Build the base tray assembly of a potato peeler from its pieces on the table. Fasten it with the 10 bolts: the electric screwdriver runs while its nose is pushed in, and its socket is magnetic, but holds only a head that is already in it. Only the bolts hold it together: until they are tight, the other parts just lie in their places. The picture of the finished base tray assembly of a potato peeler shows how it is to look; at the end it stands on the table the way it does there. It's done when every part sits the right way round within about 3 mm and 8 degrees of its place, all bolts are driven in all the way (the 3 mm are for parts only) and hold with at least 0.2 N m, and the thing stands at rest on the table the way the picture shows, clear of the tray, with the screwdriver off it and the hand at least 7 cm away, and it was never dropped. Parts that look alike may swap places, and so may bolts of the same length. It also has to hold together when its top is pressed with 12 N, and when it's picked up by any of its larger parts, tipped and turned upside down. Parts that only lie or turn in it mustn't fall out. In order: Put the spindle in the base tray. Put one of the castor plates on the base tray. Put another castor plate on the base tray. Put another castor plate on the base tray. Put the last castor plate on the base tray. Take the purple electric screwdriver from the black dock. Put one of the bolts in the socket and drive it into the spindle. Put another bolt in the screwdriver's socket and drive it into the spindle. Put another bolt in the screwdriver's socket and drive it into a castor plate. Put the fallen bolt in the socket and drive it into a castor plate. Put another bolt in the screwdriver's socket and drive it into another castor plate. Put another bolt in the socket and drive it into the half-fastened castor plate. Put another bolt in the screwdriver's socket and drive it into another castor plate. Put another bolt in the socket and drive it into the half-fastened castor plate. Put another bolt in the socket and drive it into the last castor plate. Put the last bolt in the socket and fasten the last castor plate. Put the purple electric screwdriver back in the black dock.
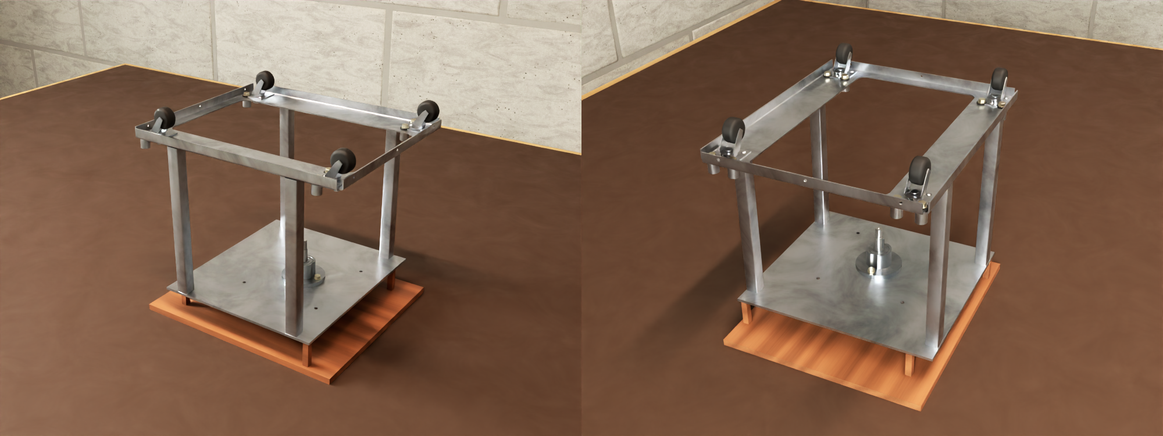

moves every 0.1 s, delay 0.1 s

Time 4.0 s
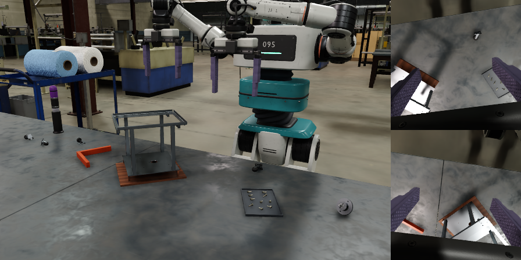C517 R474543570500600500588500452128e474472645 L537550517500600500588500452128e610494504

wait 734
R500499500 L500499500
R500493500e500493500 L500493500e500493500
R500485500e500484500 L500485500e500485500
R500480500e500479500 L500480500e500479500
R500480500e500479500 L500480500e500479500
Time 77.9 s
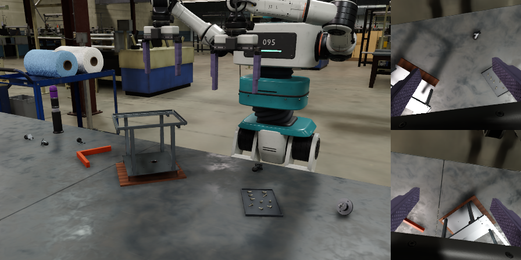C517 R474539570500600500587500452128e474468645 L536546517500600500588500452128e610490504

R500484500e500483500 L500484500
R500492500 L500492500
hold
hold
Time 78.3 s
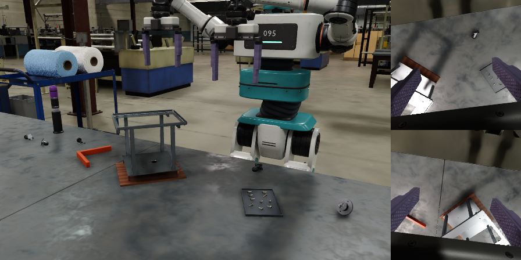C517 R474533570500600500588500452128e474461645 L537540517500600500588500452128e610483504

hold
hold
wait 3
R499499501500501500500
R497499502499503499500
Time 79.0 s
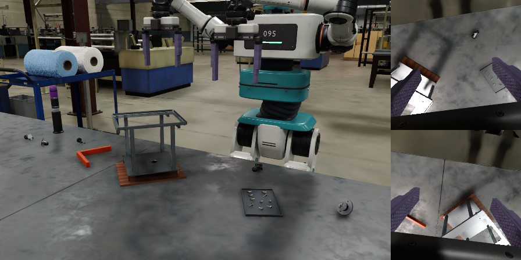C517 R474533570500600500587500451128e474462645 L537540517500600500588500452128e610483504

R495498503498505499500
R494497505497506499500
R493497506497508498500e500505514
R492497507496510497500
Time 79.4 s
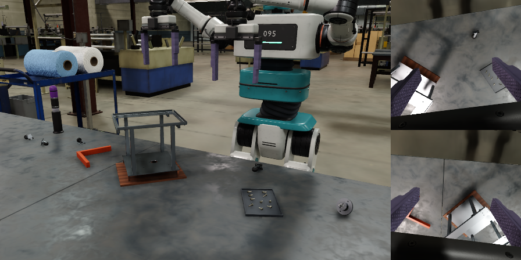C517 R471532572502600496583496444128e473464649 L537540517500600500588500452128e610483504

R491497507496511497500e500509517
R490498508495512496500
R490498507495513495500e499514519
R491499507495513494500
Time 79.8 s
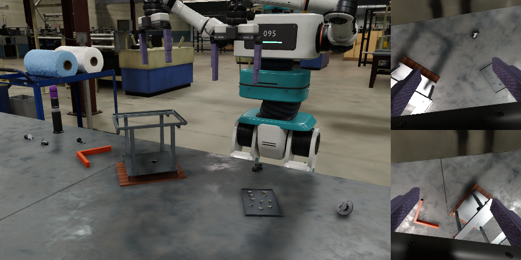C517 R467530575507599487569485429128e473470658 L537540517500600500588500452128e610483504

R493501506494514493500e499519518
R495502505494514492500
R497503503494513491500
R498504500494513489500
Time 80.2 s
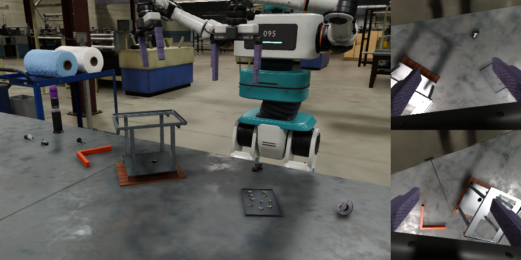C517 R464531577514596476553472420128e472477664 L537540517500600500588500452128e610483504

R501505496494512488500
R504506492494510488500e494530504
R508506488495509488500e492533500
R511505485496508487500e490532494
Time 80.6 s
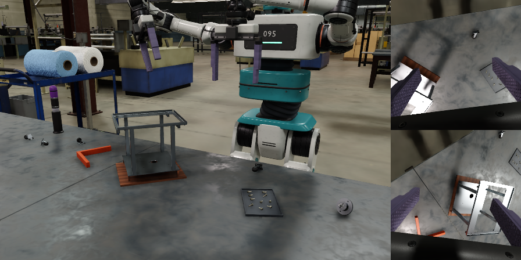C517 R466533574528588462529455416128e468494668 L537540517500600500588500452128e610483504

R514503481496506487500e490530489
R517502477497504487500e489529483
R520501475499503487500e488527478
R522499473501503488500e489521474
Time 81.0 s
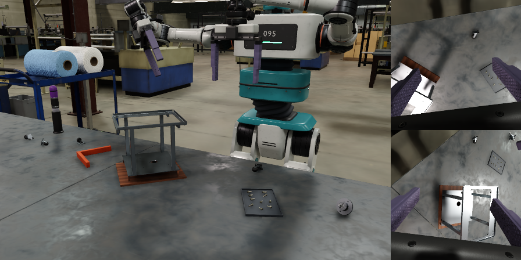C517 R472534566541581457514448416128e465505664 L537540517500600500588500452128e610483504

R523499472503503489500e489515471 Le500502500
R522500472506504490500e489511467
R523498471510506490500e489507461
R521500472514508492500e491499461
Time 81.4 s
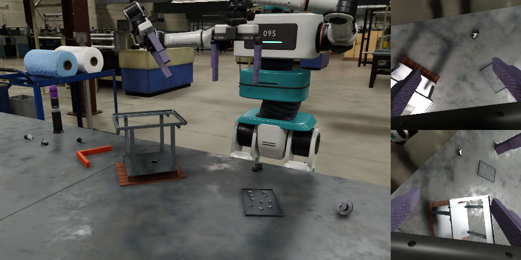C517 R482534554551576460501453412128e460513651 L537540517500600500588500452128e610484504

R518505475517511494500e494495462
R515506477519513496500e496491463
R513507479520515499500e498486464
R509506481520517502500e500482465 Le500503501
